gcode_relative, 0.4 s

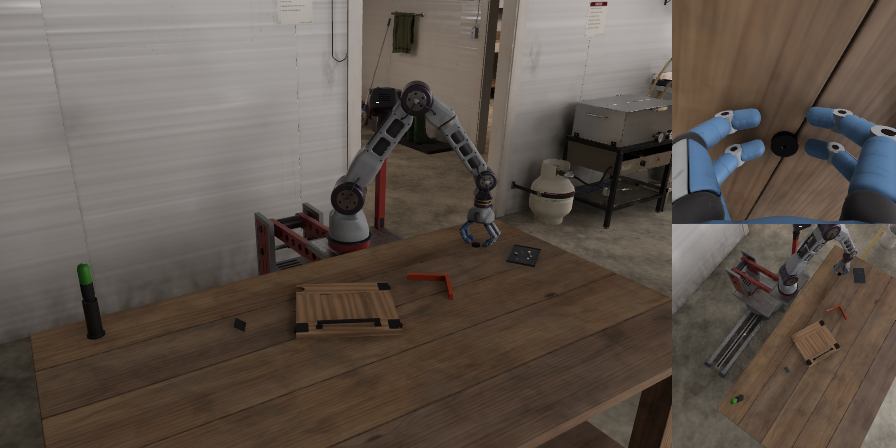R 620 379 1, 1 -3 -100, 91 42 0, 42, tips 18 -29 131, 18 29 131, -18 29 131, -18 -29 131. Base. Camera 2023 -1037 881, -80 46 -38, 50 87 0

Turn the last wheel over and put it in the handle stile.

G91 G1 X0.9 Y-1.4 Z-0.1 A1.0 B0.7 C0.0 S34.5
M100 (thumb) 0.0 3.8 -1.0
M100 (index) 0.0 -4.9 -1.6
M100 (middle) 0.0 -4.8 -1.7
M100 (ring) 0.0 5.7 -1.7
